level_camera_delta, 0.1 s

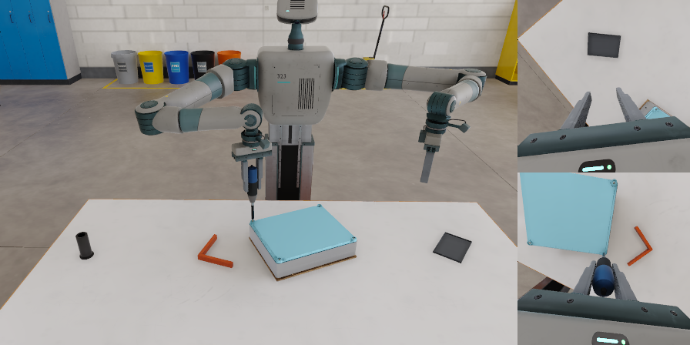R -27 667 1188, 0 100 1, -93 0 -38, 37. L 583 636 1210, -1 100 0, -43 0 -90, 60. Base. Camera 896, 0 46 89, 100 1 0

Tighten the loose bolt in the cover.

R500503500500500500463 L500500500 B500500500
